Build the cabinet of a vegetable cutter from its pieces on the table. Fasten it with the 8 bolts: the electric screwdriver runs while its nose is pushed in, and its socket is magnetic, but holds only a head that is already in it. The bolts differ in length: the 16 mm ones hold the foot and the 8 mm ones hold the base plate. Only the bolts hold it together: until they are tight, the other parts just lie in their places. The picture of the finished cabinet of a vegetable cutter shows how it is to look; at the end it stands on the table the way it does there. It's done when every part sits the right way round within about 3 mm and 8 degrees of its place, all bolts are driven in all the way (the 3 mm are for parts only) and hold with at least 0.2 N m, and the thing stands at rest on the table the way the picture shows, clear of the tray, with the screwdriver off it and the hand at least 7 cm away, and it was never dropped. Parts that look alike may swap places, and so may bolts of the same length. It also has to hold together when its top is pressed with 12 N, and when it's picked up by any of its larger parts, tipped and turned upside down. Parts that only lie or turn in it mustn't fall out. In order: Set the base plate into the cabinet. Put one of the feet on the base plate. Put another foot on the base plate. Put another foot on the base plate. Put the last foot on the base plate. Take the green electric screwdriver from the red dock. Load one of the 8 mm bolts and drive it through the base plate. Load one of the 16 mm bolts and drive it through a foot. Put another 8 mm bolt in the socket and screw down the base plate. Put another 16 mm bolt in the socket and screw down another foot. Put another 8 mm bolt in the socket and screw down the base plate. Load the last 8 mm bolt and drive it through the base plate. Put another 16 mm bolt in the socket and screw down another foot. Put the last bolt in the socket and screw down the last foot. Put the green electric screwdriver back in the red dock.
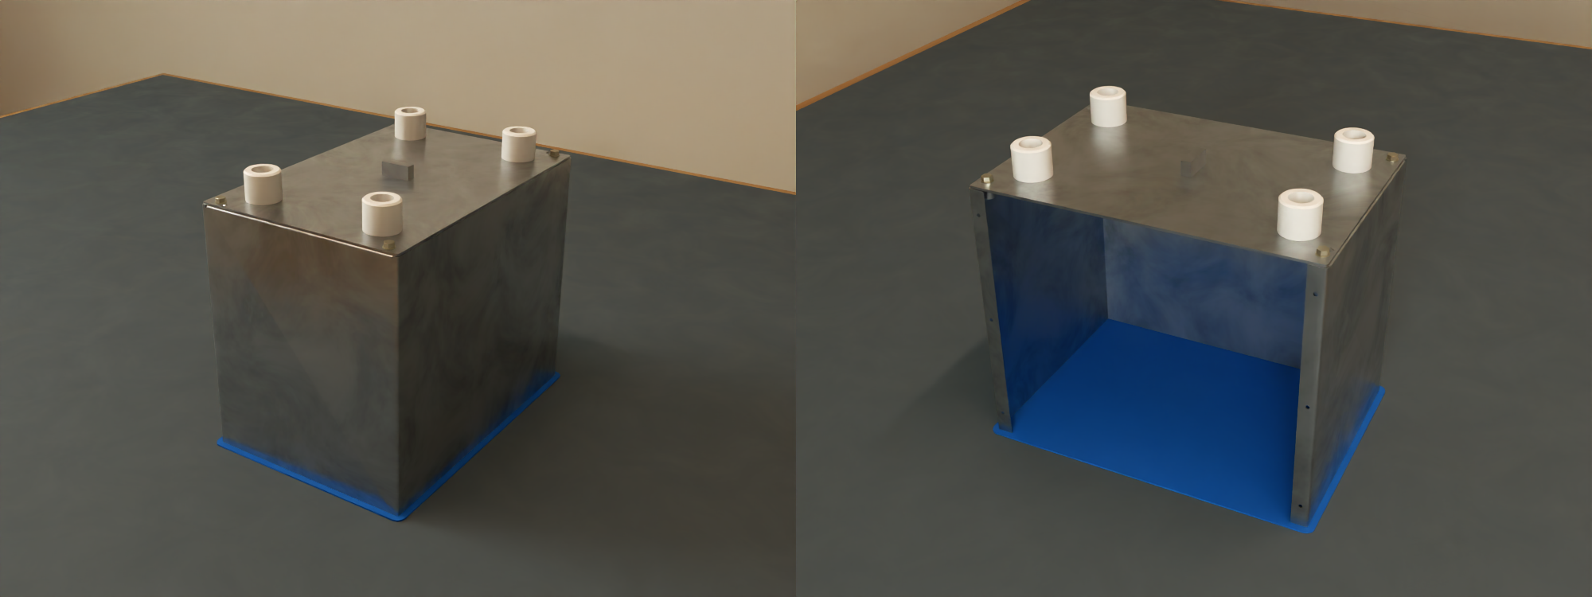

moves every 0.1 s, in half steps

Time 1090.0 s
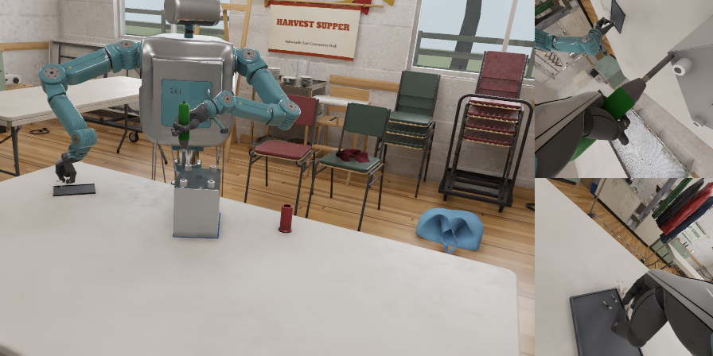C519 R321669682501600500418500557003t518534607i518560608m507544574e306576708 L438597629492519402598485489000t518438617i522432624m505463619e525594710

Lm500503499
hold
L500508500
Lm500504497
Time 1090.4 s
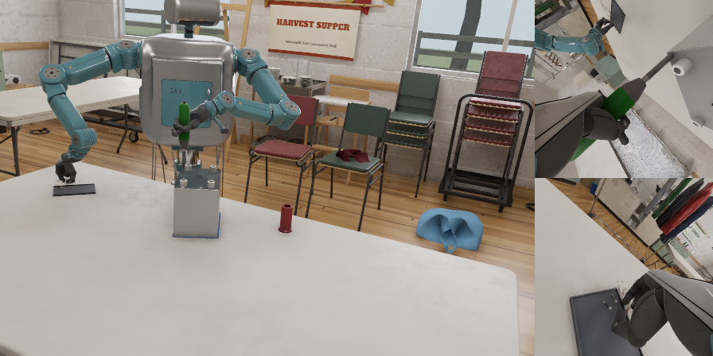C519 R321669682501600500418500557003t518534607i518560608m507544574e306576708 L438597629492519402598485489000t518438617i522432624m505462620e525594711

hold
hold
hold
hold
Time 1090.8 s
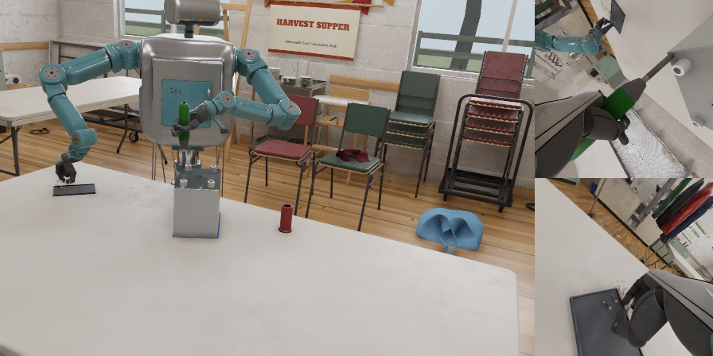C519 R321669682501600500418500557003t518534607i518560608m507544574e306576708 L438597629492519402598485489000t518438617i522432624m505462619e525595711

hold
L500508500
hold
Le511484495
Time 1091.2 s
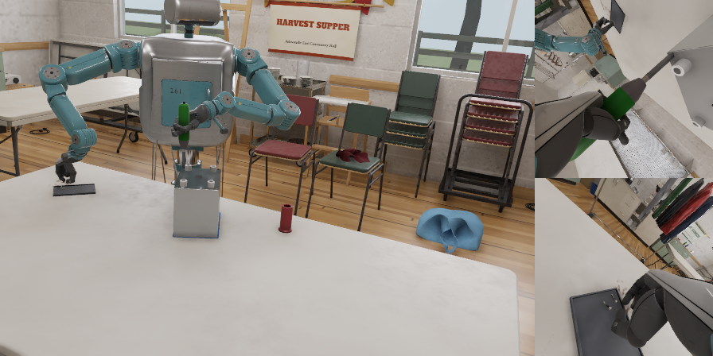C519 R321669682501600500418500557003t518534607i518560608m507544574e306576708 L438597629492518402598485489000t518438617i522432624m505462619e524595711

hold
hold
Lm500504498
L500498500
